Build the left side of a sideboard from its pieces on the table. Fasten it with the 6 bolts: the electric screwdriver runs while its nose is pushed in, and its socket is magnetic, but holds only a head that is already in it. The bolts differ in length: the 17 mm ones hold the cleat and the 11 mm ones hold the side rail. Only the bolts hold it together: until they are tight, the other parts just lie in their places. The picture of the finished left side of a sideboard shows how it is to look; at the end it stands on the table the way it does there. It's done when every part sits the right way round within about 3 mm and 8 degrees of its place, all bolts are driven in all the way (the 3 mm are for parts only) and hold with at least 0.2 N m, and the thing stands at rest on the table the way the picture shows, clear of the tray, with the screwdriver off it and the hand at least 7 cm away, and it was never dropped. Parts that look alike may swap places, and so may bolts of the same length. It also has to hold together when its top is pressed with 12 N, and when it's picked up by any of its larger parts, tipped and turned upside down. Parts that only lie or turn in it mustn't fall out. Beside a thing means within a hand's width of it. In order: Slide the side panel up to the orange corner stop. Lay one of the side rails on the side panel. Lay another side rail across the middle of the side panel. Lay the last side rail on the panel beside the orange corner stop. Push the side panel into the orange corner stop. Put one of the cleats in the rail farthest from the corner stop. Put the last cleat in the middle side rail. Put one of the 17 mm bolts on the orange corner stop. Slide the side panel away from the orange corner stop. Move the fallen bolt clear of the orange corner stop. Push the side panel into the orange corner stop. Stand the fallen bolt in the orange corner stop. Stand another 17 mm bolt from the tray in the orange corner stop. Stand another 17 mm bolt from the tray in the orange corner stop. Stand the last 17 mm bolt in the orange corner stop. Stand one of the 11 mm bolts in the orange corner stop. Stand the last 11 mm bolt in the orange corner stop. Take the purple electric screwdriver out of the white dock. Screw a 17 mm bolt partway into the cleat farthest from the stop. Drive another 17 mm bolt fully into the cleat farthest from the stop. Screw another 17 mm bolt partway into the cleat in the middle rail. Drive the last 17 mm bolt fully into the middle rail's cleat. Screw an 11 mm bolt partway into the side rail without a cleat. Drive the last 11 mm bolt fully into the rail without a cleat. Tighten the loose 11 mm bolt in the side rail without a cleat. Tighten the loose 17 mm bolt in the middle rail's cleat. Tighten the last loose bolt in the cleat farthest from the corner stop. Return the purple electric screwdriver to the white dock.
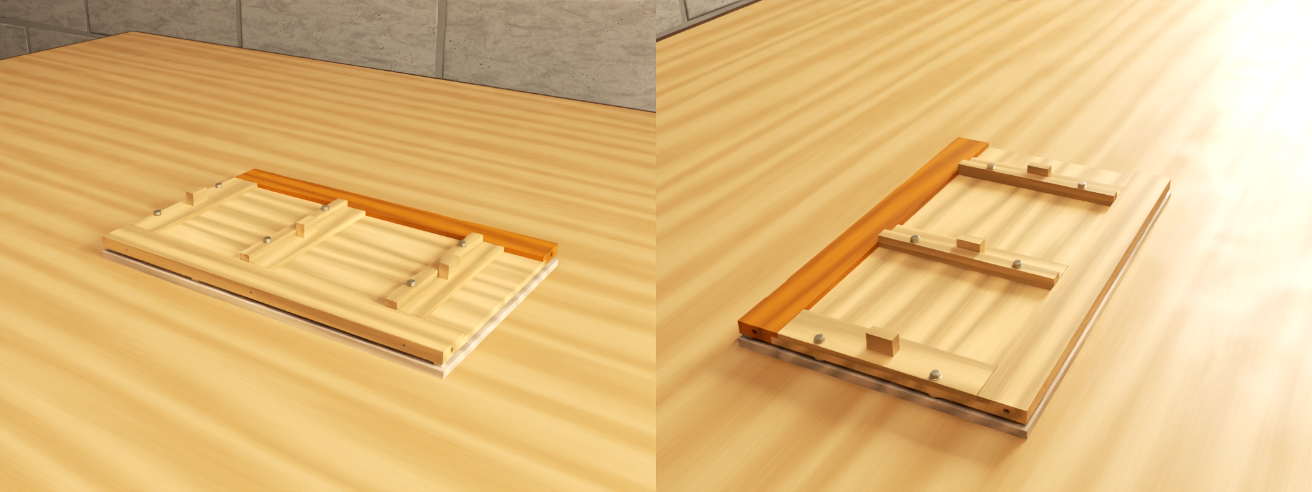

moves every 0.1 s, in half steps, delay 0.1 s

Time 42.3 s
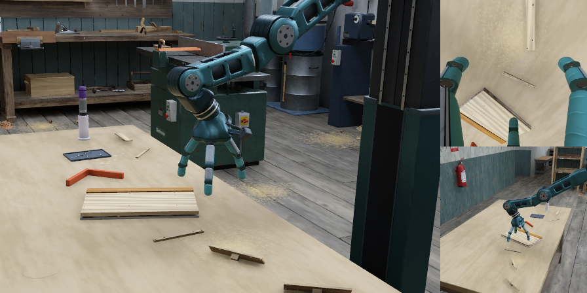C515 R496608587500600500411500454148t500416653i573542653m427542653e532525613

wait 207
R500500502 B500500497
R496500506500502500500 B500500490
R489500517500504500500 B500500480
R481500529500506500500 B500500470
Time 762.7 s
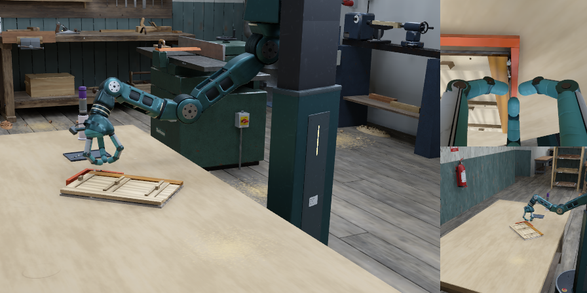C515 R413636706519598489570495571018t500482637i515509637m485509637e473598747

R508484492494500494500
R504494496
hold
hold
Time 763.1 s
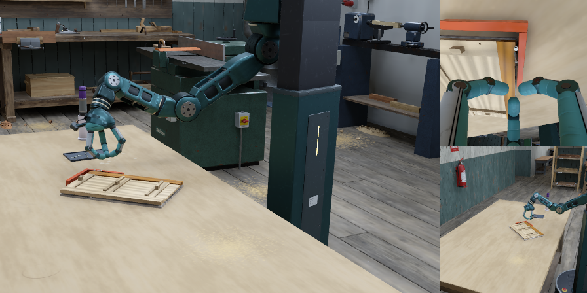C515 R415631704524596483570495571018t500483637i515509637m485509637e472597747

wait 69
R498502500
R492512502
R484526505t500499500i501501500
R476540509
R472546509
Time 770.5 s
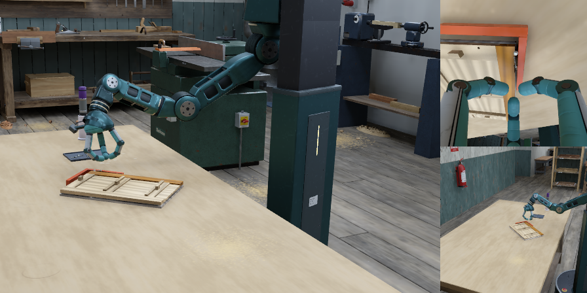C515 R413634705524596483570495571018t500483637i515509637m485509637e472596748

R480540507
R490528504
R498514506
R502506508
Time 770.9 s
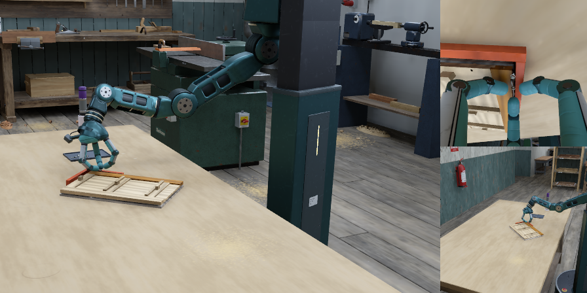C515 R409642706524596483570495572019t500482637i516509637m485509637e470594748

R502504508
R502502506
R502500506
R502496502
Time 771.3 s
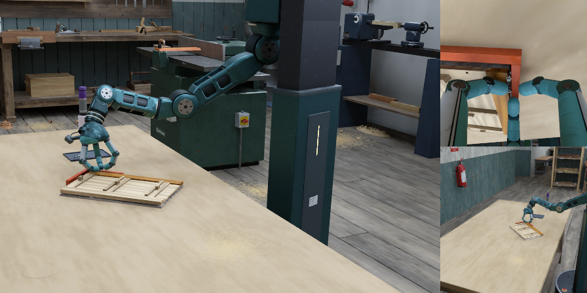C515 R409643707524596483570495571019t500482637i515509636m485509637e471595749

R502488498
R506476492
R515460487
R523452485t500501500i499500500
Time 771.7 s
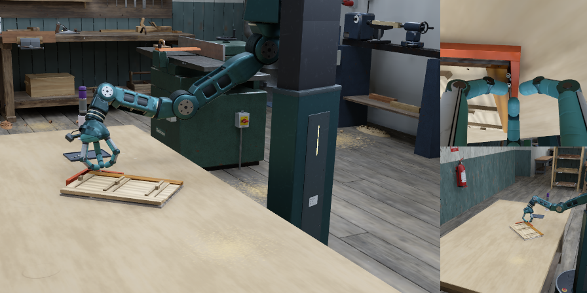C515 R410641707524596483570495571019t500482637i516509636m485509637e471595749

R521458489
R516470491
R508484496
hold
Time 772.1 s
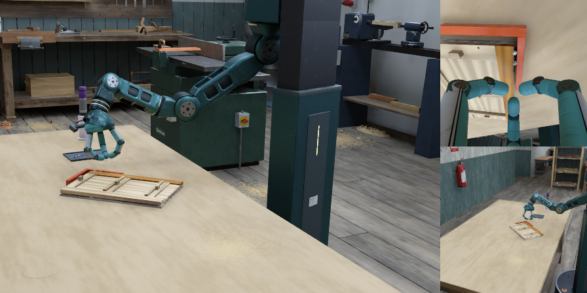C515 R414632705523596483570496571018t500483637i515509636m485509637e472597748

hold
hold
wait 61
R498500502
R494498508
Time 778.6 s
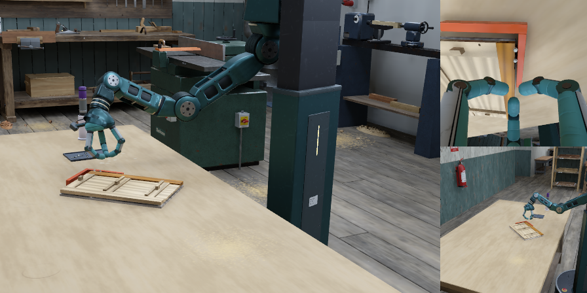C515 R414632705524596483570495571018t500483637i515509636m485509637e472596747

R485496519500502504500
R474492535502506506500
R463490552504508508500
R453488566506510510500
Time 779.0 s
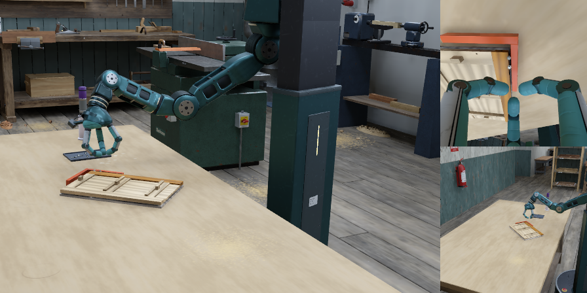C515 R410630710520597484572497569018t500483637i515509636m485509637e471596749

R450488577508510510500
R450486581508510510500
R452486582509510512500
R456488584511510511500
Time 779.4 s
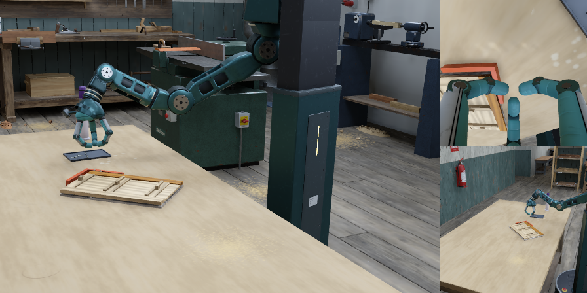C515 R400628726513598488577498564018t500483637i515509636m485509637e467592755

R458486584510512509500
R460484584510510509500
R464486584510510509500
R470488580510510509500
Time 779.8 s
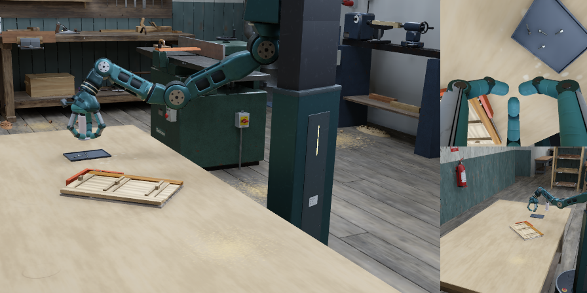C515 R391625744505600494581499558018t500483637i515509636m485509637e464589762

R475490569508508508500
R484492549506506504500
R491494528
R497498512502500502500
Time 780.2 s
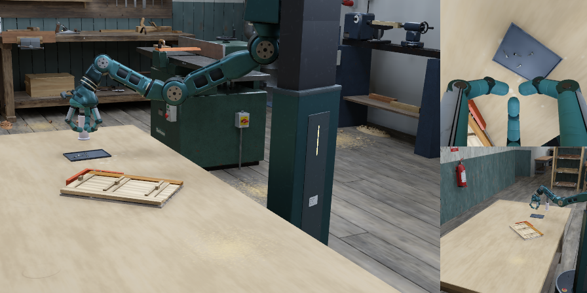C515 R386623757501600499585500553018t500483637i515509636m485509637e463587768

hold
R500500500
hold
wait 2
R500508500
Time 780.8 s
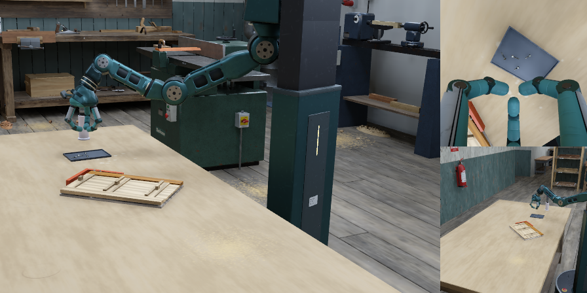C515 R385623758500600500584500554018t500483637i515509636m485509637e463587769

R500524500e500524500
R502540500e500542500
R500546500e498550500
R498538500e498542500
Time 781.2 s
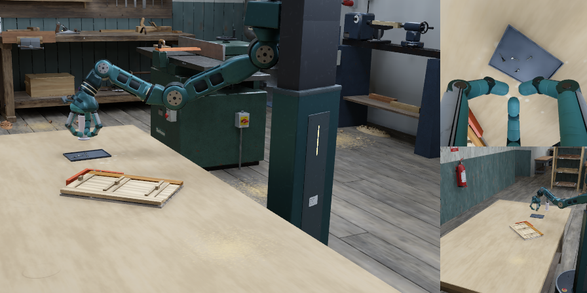C515 R386629758500600500584500554018t500483637i515509636m485509637e463591769

R500524500
hold
hold
hold
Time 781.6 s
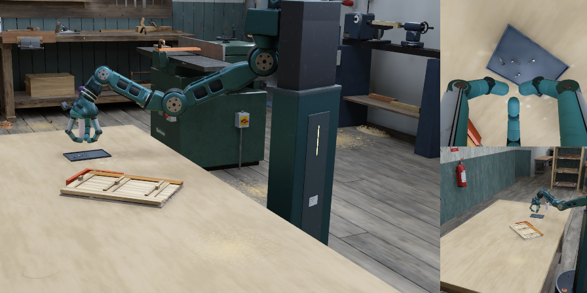C515 R385633758500600500584500554018t500483637i515509636m485509637e463597769

R500502500
hold
hold
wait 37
R498504502
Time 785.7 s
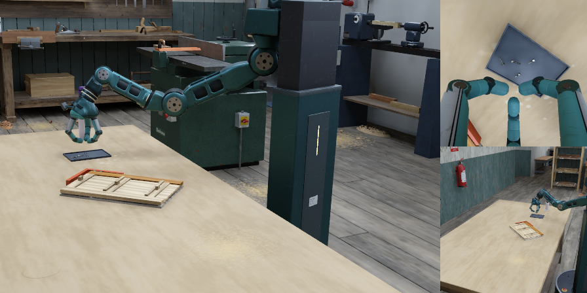C515 R386633758500600500584500554018t500483637i515509636m485509637e463597769

R490514504
R483528511
R475542515500498500500
R473548515500496500500
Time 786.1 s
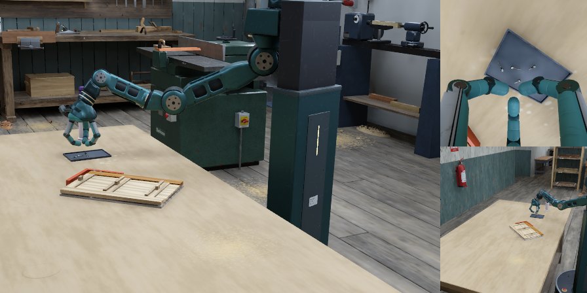C515 R383638759500600500584500554018t500483637i515509636m485509637e462596769

R479544511
R488536507
R494526502
R498518502t500503500i497498500m503498500
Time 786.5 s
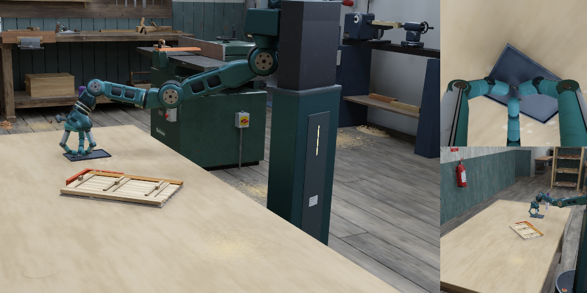C515 R379646761500600500583500555018t500483637i515509636m485509637e460590771

R500510500t500502499i497499499m503498498
Rt500504497i495497496m506497496
R500502500t500504498i495497497m505497497
Rt500502499i497498499m503498499
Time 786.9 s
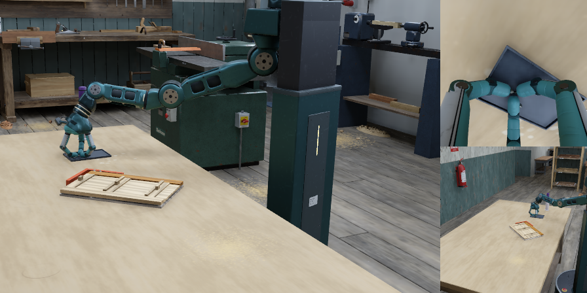C515 R379648761500600500583500555010t500486635i511507634m489506634e460590771

Rt500502500i498499500m502499500
Ri498499499m502499499
Rt500502499m502499499
Rt500502499i498499499m502499499
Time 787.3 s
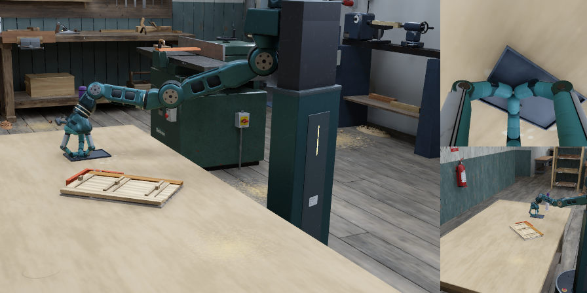C515 R379648761500600500583500555004t500489635i509505633m492505634e460590771

hold
Ri498499500m502499500
Rt500502500
Rm502499499
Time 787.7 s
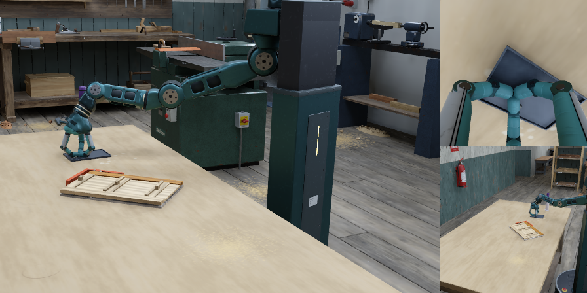C515 R379648761500600500583500555002t500490634i508505634m492504634e460590771

Ri497498498m503498498
Rt500502500
hold
hold
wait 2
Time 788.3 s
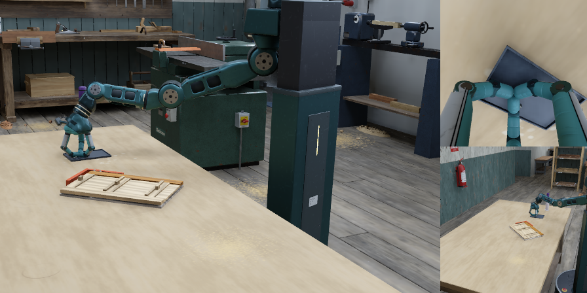C515 R379648761500600500583500555002t500491635i508505634m492504634e460590771

hold
Ri496498498
Ri496498498
Ri496498498
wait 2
Ri496499497
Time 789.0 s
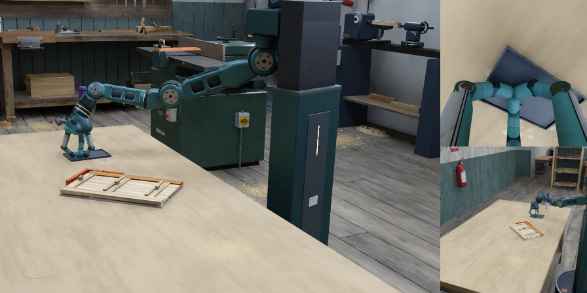C515 R379648761500600500583500555002t500491635i508505635m492504635e460590771

hold
Ri496499497
Ri496499497
Ri496499497
Ri496499497
Ri496499497m504499497
R500500500i496499497
R500498500i496499497
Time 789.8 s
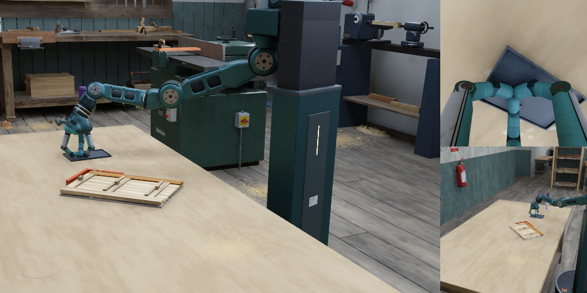C515 R379648761500600500583500555002t500491635i508505635m492504635e460590771

R500492500i496499497
R498488500i496499497
R498480500500498502500i496499497
R500472502504496502500i496499497
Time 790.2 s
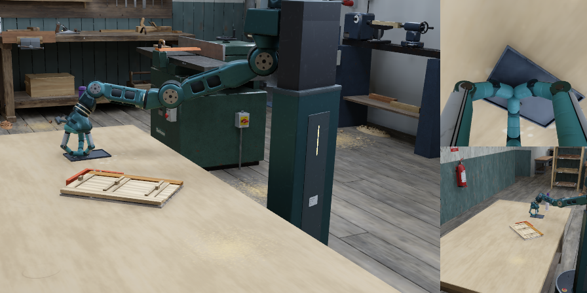C515 R379647761500600500583500555002t500491635i508505635m492504635e460590771

R498466504508490504500i496499497m504499497
R492464502512484505500i496499497m504499497
R488468505518478509500i496499497m504499497
R488476505523476511500i496499497m504499497
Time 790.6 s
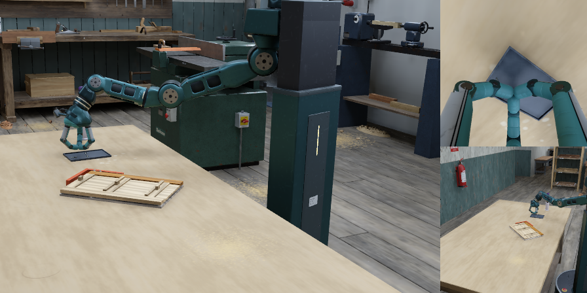C515 R378640762497600505579499561002t500491635i508505635m492504635e459589770

R488488505523474511500i496499497m504499497
R486494505523472511500i496499497m504499497
R484498505525472511500i496499497m504499497
R484498503525472511500i496499497m504499497
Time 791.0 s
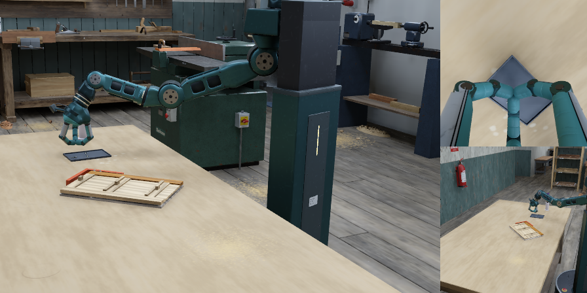C515 R375637763486597519567495574002t500491635i508505635m492504635e460590768

R484496501525472511500i496499497m504499497
R484496499525472511500t500501500i496499497m504499498
R484498497523472511500i495499497m504499498
R482498497523472511500i495499497m504499498
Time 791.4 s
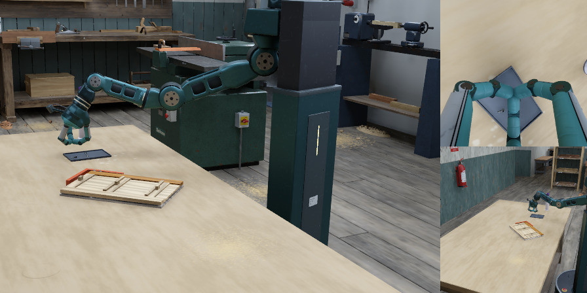C515 R371636764474591532551485584002t500490635i508505635m492504635e460591765

R482498495525472511500i495499497m504499497
R484498493525470511500i495499497m504499497
R484496491525472511500i495499497m504499497
R484496491523472511500i495499497m504499497
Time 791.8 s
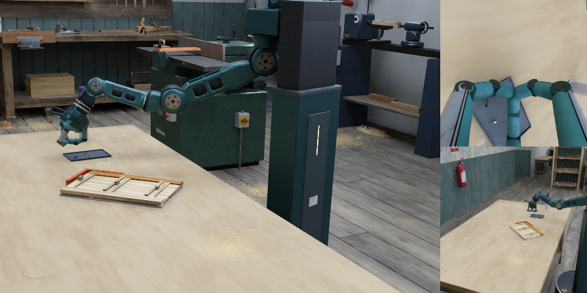C515 R367635763459582540535473590002t500490635i508505635m492504635e462593762

R483496487523472511500i495499497m504499497
R485496487524472509500i495499497m504499497
R485494485524472509500i495499497m504499497
R485494483524472509500i495499496m504499497
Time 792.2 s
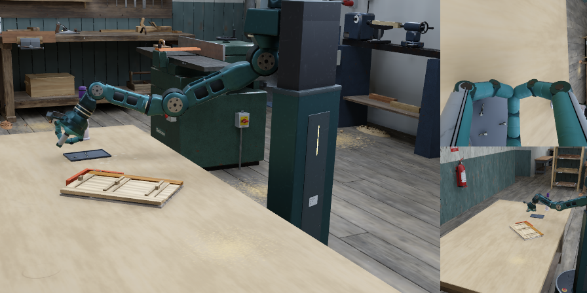C515 R363634761444571544519459589002t500490635i508505635m492504635e463596760

R485494479524472509500i495499496m504499497
R487492479524472509500i495499496m504499497
R489490477524470509500i495499497m504499497
R489488475524470509500i495499497m504499497
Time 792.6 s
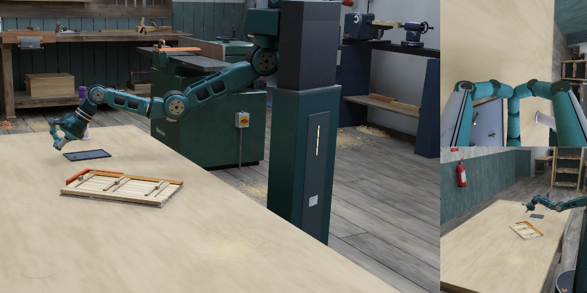C515 R359632757431559543504444583002t500490635i508505635m492504635e464598758

R489488473524472509500i495499497m504499497
R491486472524472509500i495499497m504499498
R493486470524472509500i495499497m504499498
R494486468524472509500i495499496m504499497
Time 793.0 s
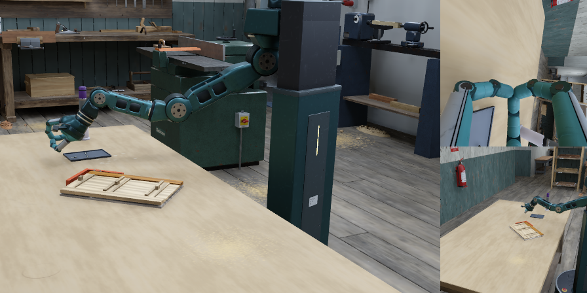C515 R357629751419547536491430571002t500490635i508505635m492504635e466600755

R494488466524472509500i495499497m505499497
R496488466524472507500i495499497m505499497
R498488466524472507500i495499497m504499497
R498488464526472507500i495499497m504499497
